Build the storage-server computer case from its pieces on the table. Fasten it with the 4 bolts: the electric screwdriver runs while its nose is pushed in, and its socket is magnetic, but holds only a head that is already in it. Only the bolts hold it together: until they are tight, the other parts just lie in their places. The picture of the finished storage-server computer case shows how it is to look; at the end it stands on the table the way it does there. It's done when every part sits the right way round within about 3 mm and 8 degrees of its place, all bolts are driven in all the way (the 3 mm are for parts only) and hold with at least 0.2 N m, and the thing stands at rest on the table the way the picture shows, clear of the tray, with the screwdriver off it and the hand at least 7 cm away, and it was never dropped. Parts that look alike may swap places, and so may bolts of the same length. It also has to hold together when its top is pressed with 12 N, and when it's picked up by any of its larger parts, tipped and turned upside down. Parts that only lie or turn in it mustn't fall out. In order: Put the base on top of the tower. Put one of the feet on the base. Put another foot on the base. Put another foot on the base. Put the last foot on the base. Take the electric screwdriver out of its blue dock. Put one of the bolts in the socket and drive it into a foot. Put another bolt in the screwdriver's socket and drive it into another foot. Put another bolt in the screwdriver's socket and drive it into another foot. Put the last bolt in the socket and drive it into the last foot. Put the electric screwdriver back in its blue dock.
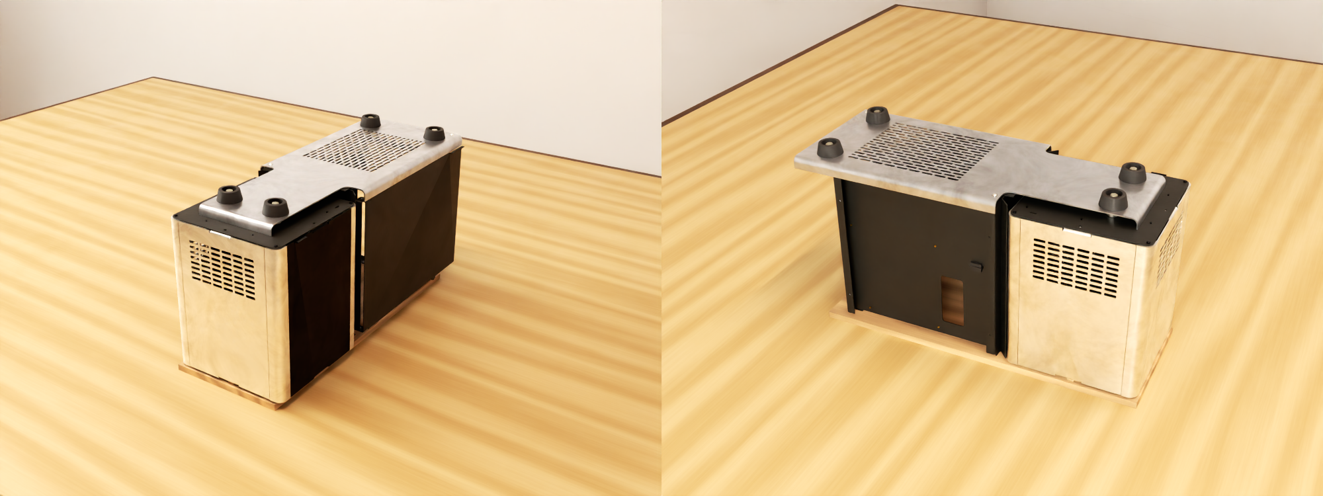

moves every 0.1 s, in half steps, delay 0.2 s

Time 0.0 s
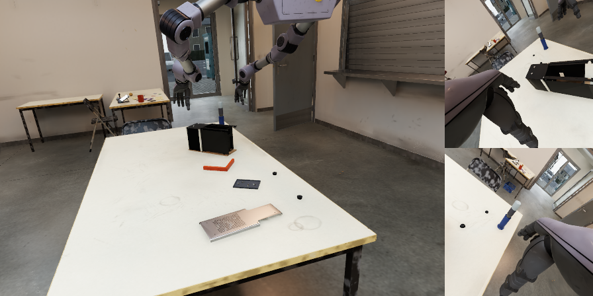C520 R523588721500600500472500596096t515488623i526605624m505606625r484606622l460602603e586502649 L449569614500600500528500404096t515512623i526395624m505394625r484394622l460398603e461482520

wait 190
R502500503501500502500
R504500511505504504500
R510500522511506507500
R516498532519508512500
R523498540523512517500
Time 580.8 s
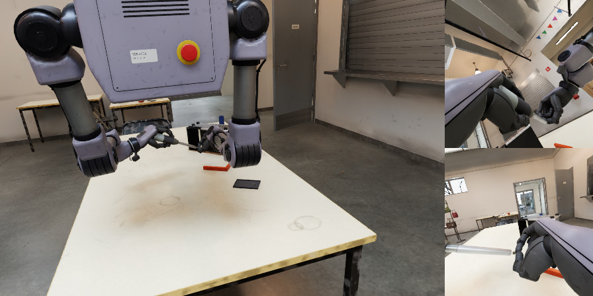C520 R465611561425558532516468593000t516541608i521551609m505544566r488542558l472539553e510575444 L437590541573544553461590479025t515479624i522438625m505440625r488457556l472460551e407571437

R499498498498504501500
R498496497497506502500 Lt504459483
R495498496496506500500
R496498498496504500500
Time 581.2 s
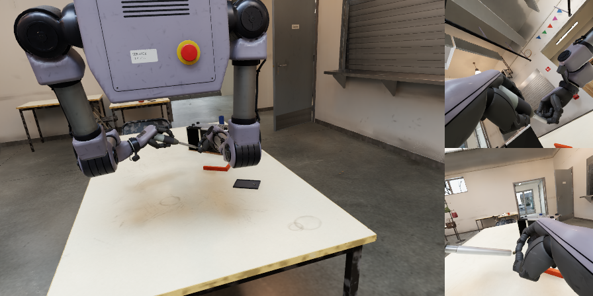C520 R465610561426558533517468593000t516541608i521551609m505544566r488542558l472539553e510575444 L437590541573544553461590479025t516479624i522438625m505440625r488457556l472460551e407571437

R496496498
hold
hold
hold
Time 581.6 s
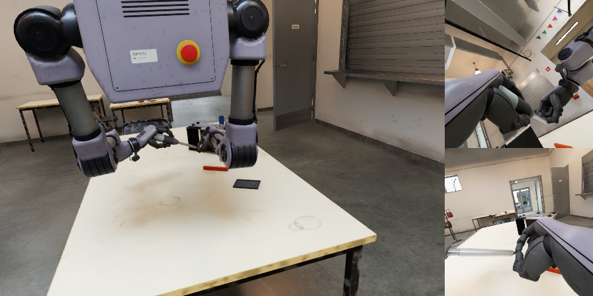C520 R464610560426559533520471594000t516541608i521551609m505544566r488542558l472539553e507574442 L437590541573544553461590479025t516479624i522438625m505440625r488457556l472460551e407571437

hold
hold
Lt503459484
hold
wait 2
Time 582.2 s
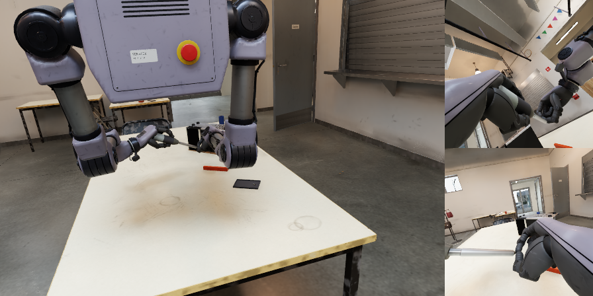C520 R464610560426559534520471594000t516541608i521551609m505544566r488542558l472539553e507574442 L437590541573544553461590479025t515479624i522438625m505440625r488457556l472460551e407571437

R497500499
hold
R497498499
hold
hold
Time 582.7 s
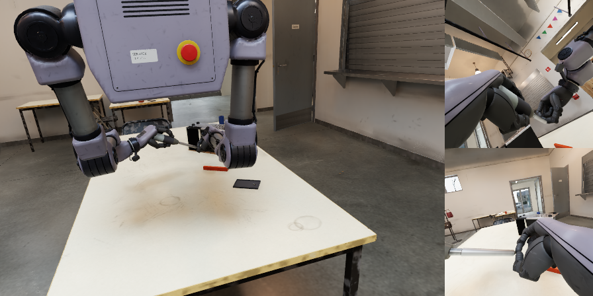C520 R464610560426559534520471594000t516541608i521551609m505544566r488542558l472539553e507574442 L437590541573544553461590479025t515479624i522438625m505440625r488457556l472460550e407571437

R500500500
Lm500521488
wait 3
R499500503495496496500
R499500503488492491500
R500498504484490488500
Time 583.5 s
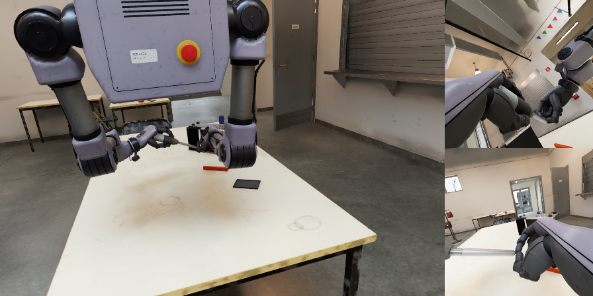C520 R463610560426559534520471594000t516541608i521551609m505544566r488542558l472539553e507574442 L437590541573544553461590479025t515479624i522438625m505440625r488457556l472460551e407571437

R499498503483490487500
R500498500482488485500
R500496500480488486500
R499498503481488488500
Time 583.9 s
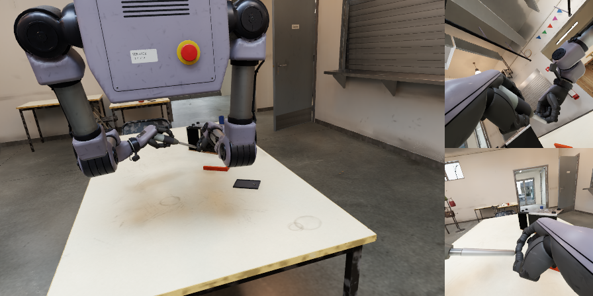C520 R463610560429567522511480597000t516541608i521551609m505544566r488542558l472539553e507574445 L437590541573544553461590479025t515479624i522438625m505440625r488457556l472460551e407571437

R498498504481488488500
R498500501480488486500
R498500501480488486500
R498500504483488487500
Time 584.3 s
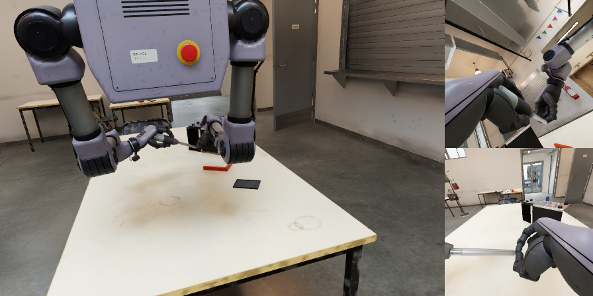C520 R463610559435575507502493600000t516541608i521551609m505544566r488542558l472539553e506574451 L437590541573544553461590479025t515479624i522438625m505440625r488457556l472460551e407571437

R496500505483488487500
R498500504480488486500
R499498503480488486500 Li499519493
R500498500481488488500
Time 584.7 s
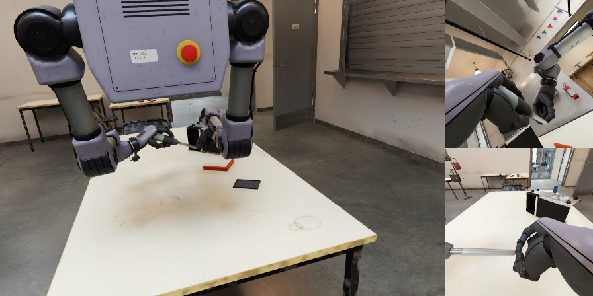C520 R463610559443581490493507600000t516541608i521551609m505544566r488542558l472539553e505573459 L437591541573544553461590479025t515479624i522439625m505440625r488457556l472460551e407571437

R500498500481488488500
R498498501480488486500
R497500502483488487500 Li499519492
R495500503483488487500
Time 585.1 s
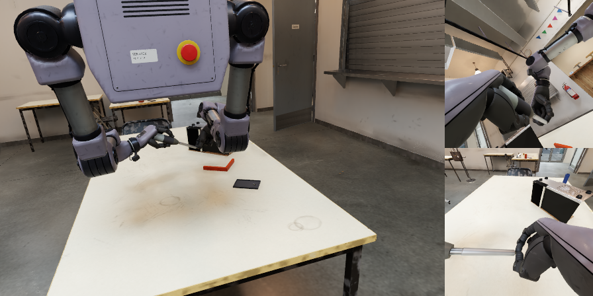C520 R464610559450583476486520597000t516541608i521551609m505544566r488542558l472539553e503570467 L437590541573544553461590479025t515479624i522439625m505440625r488457556l472460550e407571437

R498502504480488486500
R498500504480488486500 Lt505459483
R499498503483488487500
R501498502483488487500
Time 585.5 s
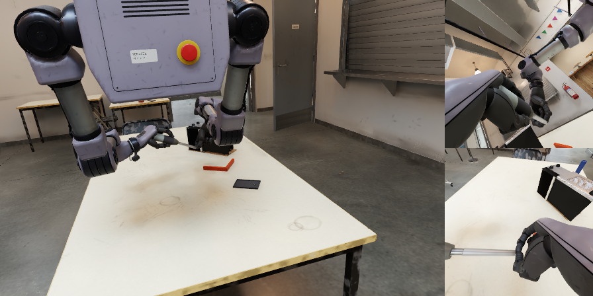C520 R463610559463583459480536591000t516541608i521551609m505544566r488542558l472539553e499567476 L437591541573544553461589479025t515479624i522439625m505440625r488457556l472460551e407571437

R501500502481488488500 Lm500520488
R499500503480488486500
R498500504483488487500
R499500503488492491500
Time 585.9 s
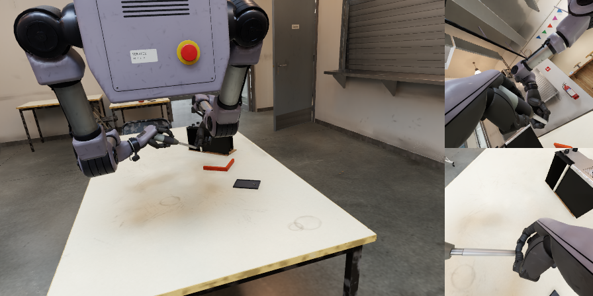C520 R464610558474579445477550583000t516540608i521551609m505544566r488542558l472539553e496561485 L437591541573544553461590479025t515479624i522439625m505440625r488457556l472460551e407571437

hold
hold
R500500500
hold
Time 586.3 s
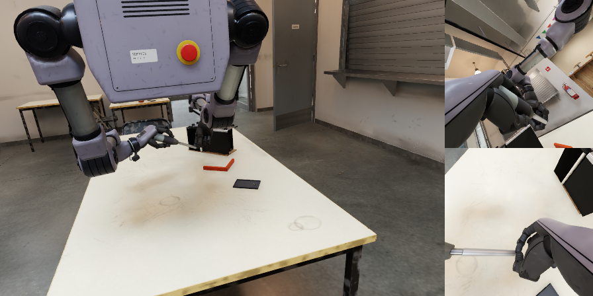C520 R464610559483575436475559577000t516540608i521551609m505544566r488542558l472539553e493557491 L437591541573544553461590479025t515479624i522439625m505440625r488457556l472460551e407571437

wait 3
Ri500497498
R497500499i500498498
R497498499m500500501r500500501
Rt500501500i500498499l500500501
Rm500500502
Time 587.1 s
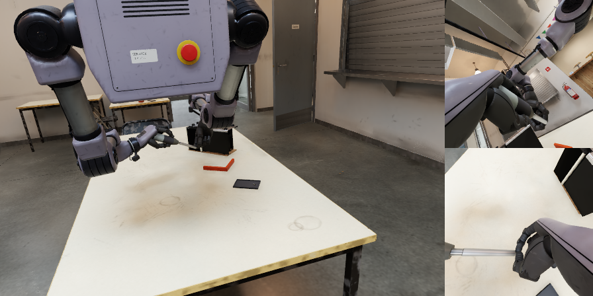C520 R464610558483575437476559577000t516541608i521551609m505544566r488542558l472539553e493557491 L437590541573544553461590479025t515480624i522439625m505440625r488457556l472460551e407571437

R501502502i500498499r500499501l500499501
R505504504l500499501
R509506508m500500501r500499501
R512506509r500500501
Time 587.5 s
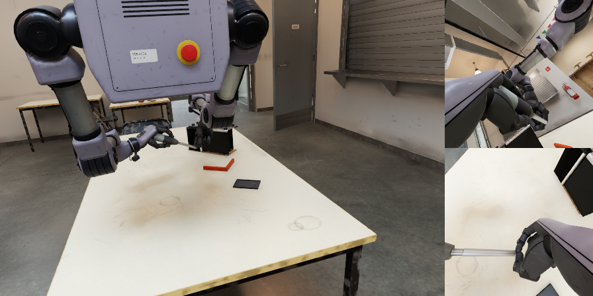C520 R464610559483575436475559577000t516540608i521551609m505544568r488541560l473539554e493557491 L437591541573544553461590479025t515479624i522439625m505440625r488457556l472460551e407571437

R512506509
R510506506t500502499l500500501
Ri500499500
R500502500i500499500
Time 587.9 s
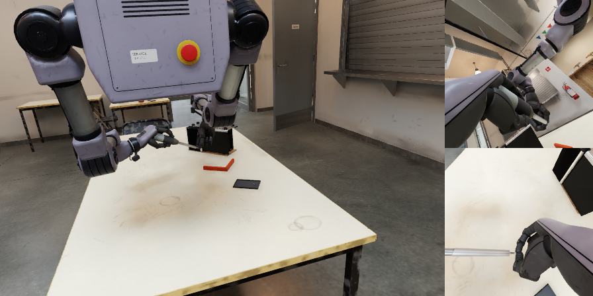C520 R466611560483575436476559577000t516541608i521551608m505544568r488541561l473538555e495556493 L437590541573544553461590479025t515479624i522439625m505440625r488457556l472460551e407571437

R498498501
hold
hold
R500500500
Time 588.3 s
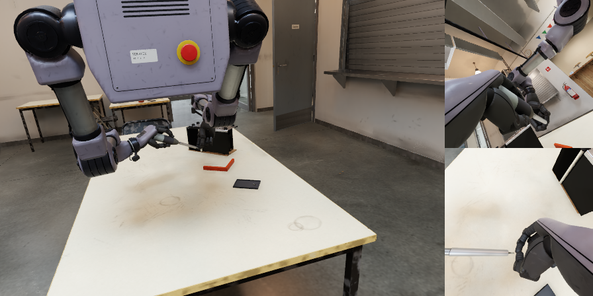C520 R466612560483575436476559577000t515541608i521550609m505544568r488541561l473538556e495556493 L437590541573544553461590479025t515479624i522439625m505440625r488457556l472460551e407571437

hold
hold
hold
Rm500500501
hold
R500502500
R503502501
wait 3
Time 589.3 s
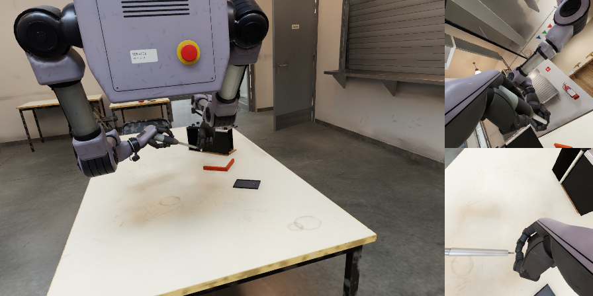C520 R467612560483575436476559577000t515541608i521550609m505544569r488541561l473538556e495556493 L437590541573544553461590479025t515479624i522439625m505440625r488457556l472460551e407571437

hold
hold
hold
hold
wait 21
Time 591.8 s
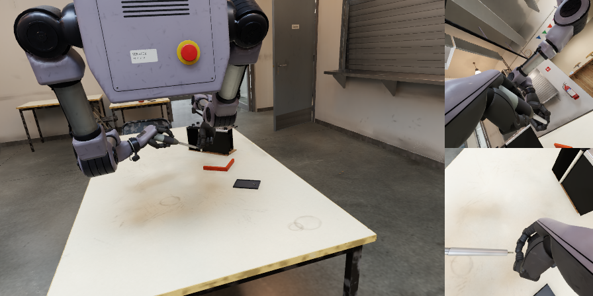C520 R467612560483575436476559577000t515541608i521550609m505544569r488541561l473538556e495556493 L437590541573544553461590479025t515479624i522439625m505440625r488457556l472460551e407571437

hold
hold
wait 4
R501502502 L494496497499500503500m500520489
R508506507 L481490488495502507500
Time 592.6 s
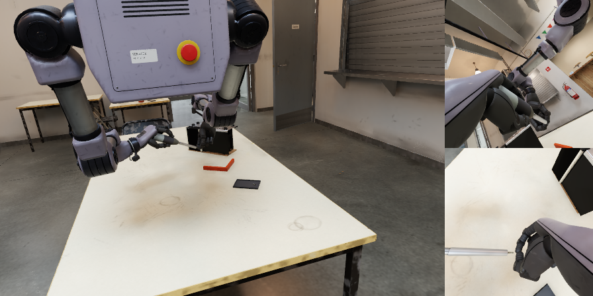C520 R467612560483575436476559577000t515541608i521550609m505544569r488541561l473538556e495556493 L437590541573544553461590479025t515479624i522439625m505440625r488457556l472460550e407571437

R517498509503500498500 L461482476491506512500
R525480507510498497500 L438470460486510520500
R531464501517498497500 L419462447483512526500
R536456495520498495500 L413462444482512529500
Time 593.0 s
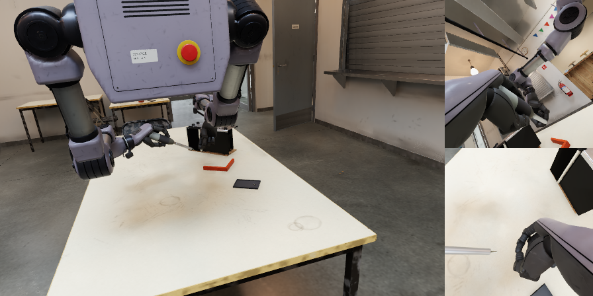C520 R469612562484577438476558578000t515541608i521550609m505544569r488541561l473538556e496556493 L431588537571551549454586476025t515479624i522439625m505440625r488457556l472460551e405572434

R541450495522496494500 L416462442482512529500
R544450493522496494500 L419458443485512530500
R546450492523496496500 L420456442485512530500
R544452488523496496500 L424460444485512530500
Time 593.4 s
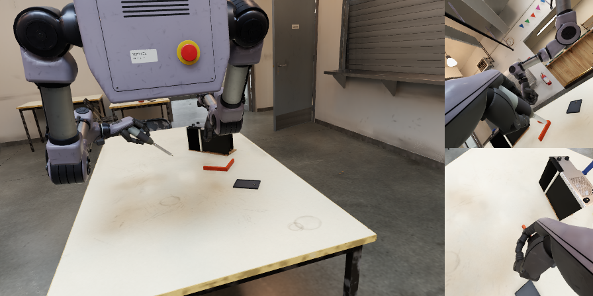C520 R476604561487585448476548584000t515541608i521550609m505544569r488541561l473538556e500561487 L415582526563568537438573472025t515479624i522439625m505440625r488457556l472460551e391571428

R545450490522496494500 L422462445485512530500
R545454490520496495500 L420462449486512531500
R548456491523496496500 L416462449487512530500
R550458490523496496500 L416462447487512530500
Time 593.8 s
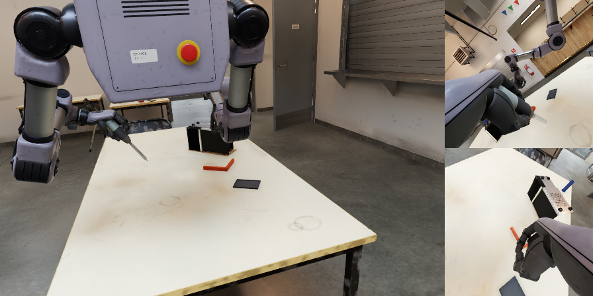C520 R487592560492594465475532592000t515541608i521550609m505544569r488541561l473538556e506566480 L396573512547585523420552471025t515479624i522439625m505440625r488457556l472460551e373566422

R550460490523496496500 L418462446487512530500
R548458491523498496500 L421462451488512532500
R546456492523498496500 L424462452488514532500
R549458493521496497500 L424462449490512531500i498519492
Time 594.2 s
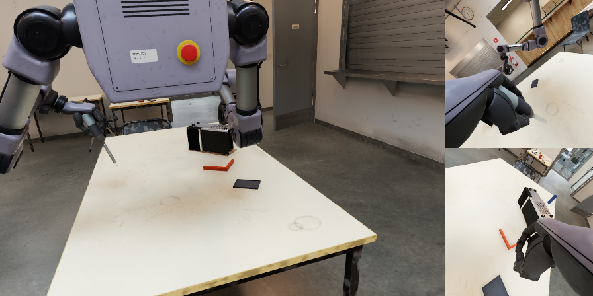C520 R498583558496598482474516595000t515541608i521550609m505544569r488541561l473538556e516569474 L377565501527595512408529474025t515479624i522439625m505440625r488457556l472460551e354555418

R544464493519496496500 L430466450491510528500
R533472493514498496500 L446476462494508522500
R519482496511500498500 L465486476496506514500
R509492499 L485494490
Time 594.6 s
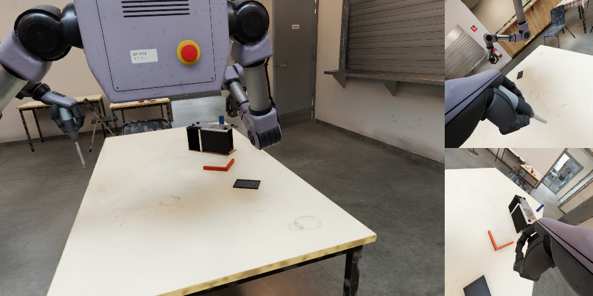C520 R508575557500600497472502596000t515541608i521550609m505544569r488541561l473538556e529569469 L362559490507600504402507481025t515479624i522439625m505440625r488457556l472460550e340541412

hold
hold
hold
hold
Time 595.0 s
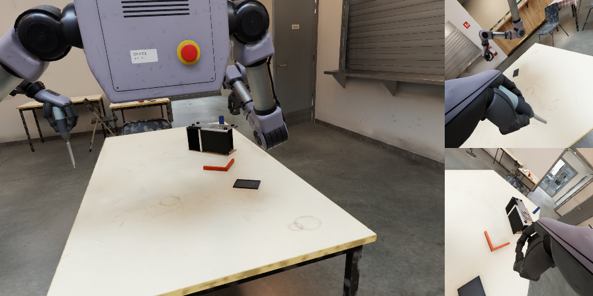C520 R509573557500600501472499596000t515541608i521550609m505544569r488541561l473538556e534569468 L358558489503600503402503483025t515479624i522439625m505440625r488457556l472460550e337537410

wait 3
B506500494
B518499483
B531499469
B542498458
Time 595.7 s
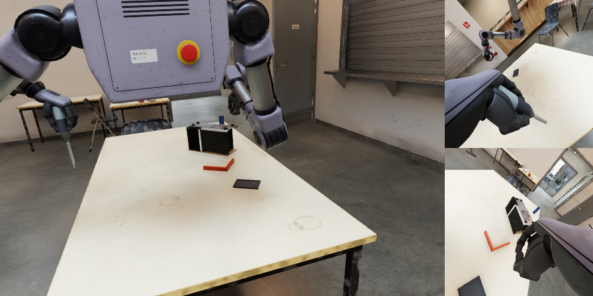C520 R510573556500600500472500596000t515541608i521550609m505544569r488541561l473538556e534569468 L359558489503600503402503483025t515479624i522439625m505440625r488457556l472460551e337537412

B551497449
B558496443
B563495437
B566494435
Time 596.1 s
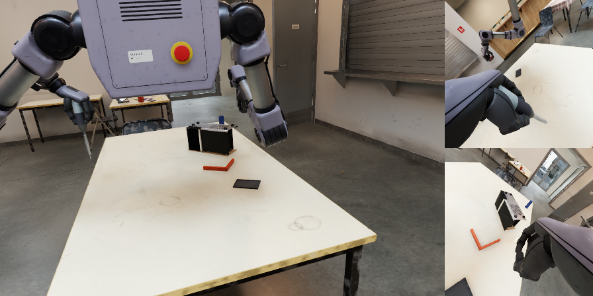C520 R522573567500600501484499599000t515541608i521550609m505544569r488541561l473538556e536569476 L364558517503600503400503495025t515479624i522439625m505440625r488457556l472460551e333537443

B565494435
B561495439
B556496444
B547497453
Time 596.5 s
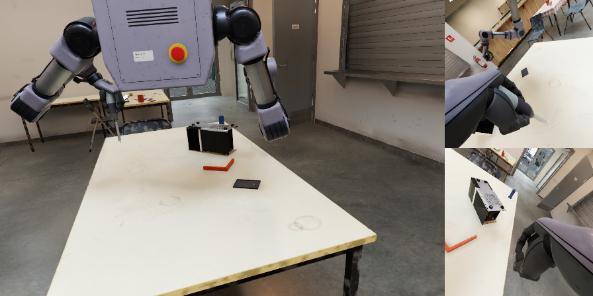C520 R544573581500600501502499600000t515541608i521550609m505544569r488541561l473538556e541569488 L380558562504600502401503513025t515479624i522439625m505440625r488457556l472460550e336537494

B538498462
B526499473
B513500486
B507501493
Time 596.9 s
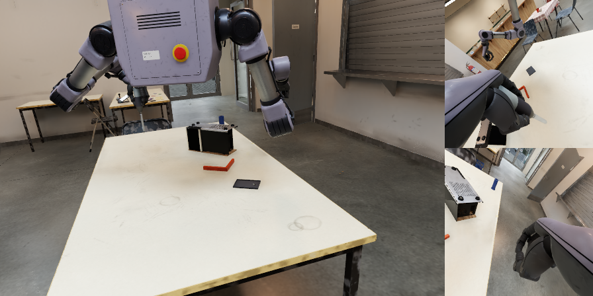C520 R563573588500600501517499599000t515541608i521550609m505544569r488541561l473538556e547569497 L398558593504600501404503528025t515479624i522439625m505440625r488457556l472460551e344537533

B510505489
Lt505459484 B521510477
B534515465
B545519455
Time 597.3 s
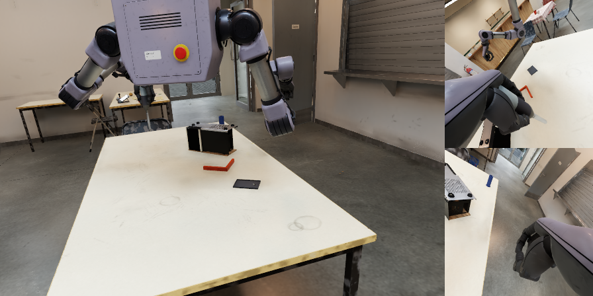C520 R567573589500600500521500598000t515541608i521550609m505544569r488541561l473538556e547569499 L402558600504600501405504531025t515479624i522439625m505440625r488457556l472460551e346537542

Lm500519489 B552522447
B559524440
R500498504 B560524438
B562525436
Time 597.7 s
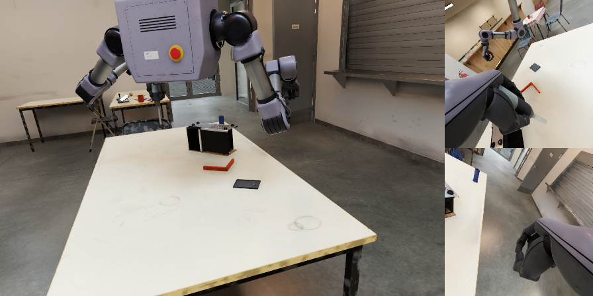C520 R575573593500600501533499594000t515541608i521550609m505544569r488541561l473538556e544569507 L413558625504600501410503543025t515479624i522439625m505440625r488457556l472460551e350537575

B559524439
B557523442
B550520449
B541517457
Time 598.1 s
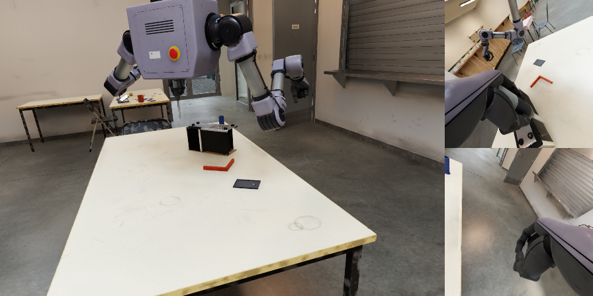C520 R589573599500600501549499587000t515541608i521550609m505544569r488541561l473538556e542569519 L435558660504600500419503559025t515479624i522439625m505440625r488457556l472460551e364537621

Li498520491 B531514467
B520509478
B509504491
hold
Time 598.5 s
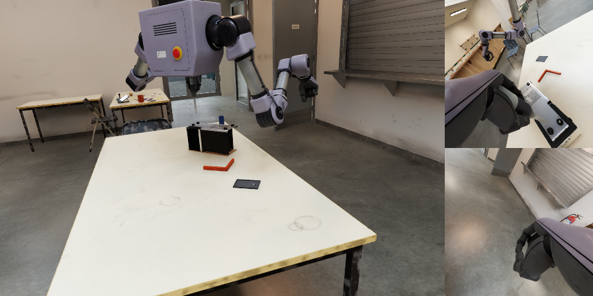C520 R599573601500600501560499580000t515541608i521550609m505544569r488541561l473538556e543569528 L455558682504600499428503569025t515479624i522439625m505440625r488457556l472460551e379537652

hold
hold
hold
hold
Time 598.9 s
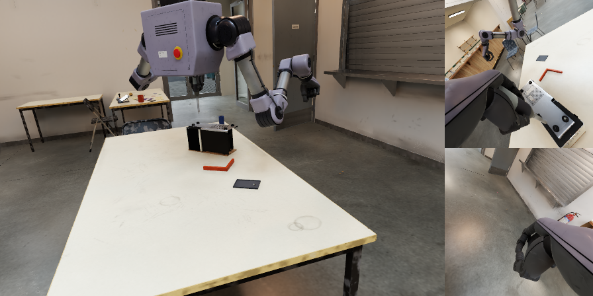C520 R600573601500600501562499579000t515541608i521550609m505544569r488541561l473538556e543569529 L457558684504600499429503570025t515479624i522439625m505440625r488457556l472460551e381537656

hold
hold
hold
hold
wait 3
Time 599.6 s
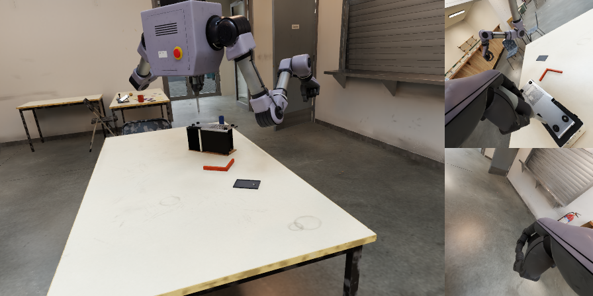C520 R600573601500600501562499579000t515541608i521550609m505544569r488541561l473538556e543569529 L457558684504600499429503570025t515479624i522439625m505440625r488457556l472460550e381537656

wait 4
L498500501
L493514504
L488532507
L488544507
L490544503
L496528500t504459484
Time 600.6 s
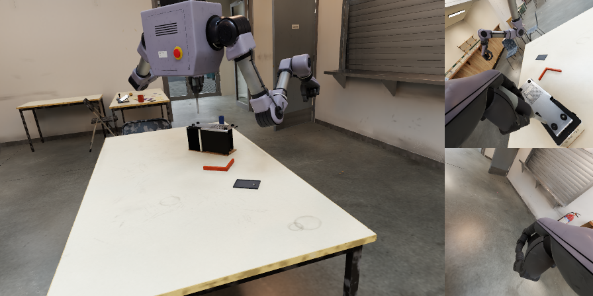C520 R600573601500600501562499579000t515541608i521550609m505544569r488541561l473538556e543569529 L456561685504600499429503570025t515479624i522439625m505440625r488457556l472460550e380537655

hold
hold
L500498500
hold
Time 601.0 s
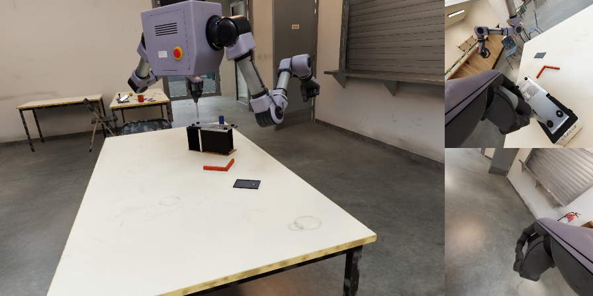C520 R600573601500600501562499579000t515541608i521550609m505544569r488541561l473538556e543569529 L455567685504600499429504570025t515479624i522439625m505440625r488457556l472460551e380540652

hold
hold
hold
hold
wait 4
